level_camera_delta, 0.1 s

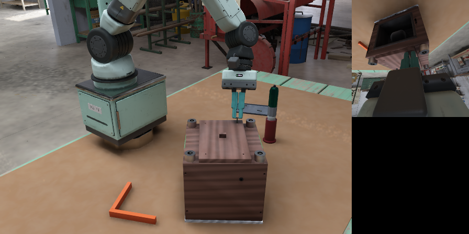R 157 415 832, -9 88 -47, 98 0 -20, 6. Camera 634, -2 45 89, 100 4 0

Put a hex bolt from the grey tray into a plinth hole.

R500502500500500500494
